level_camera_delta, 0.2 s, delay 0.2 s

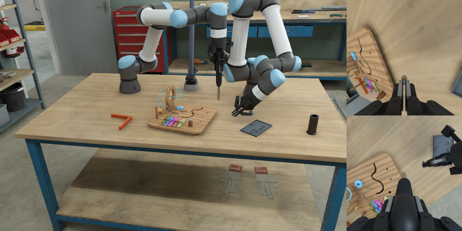R 200 487 1461, 1 100 0, 62 0 -79, 30. L 289 718 1404, -61 75 25, 53 62 -57, 3. Camera 796, -2 46 89, 100 5 0

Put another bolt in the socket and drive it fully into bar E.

R502501500500500500490 L487495512547459502497
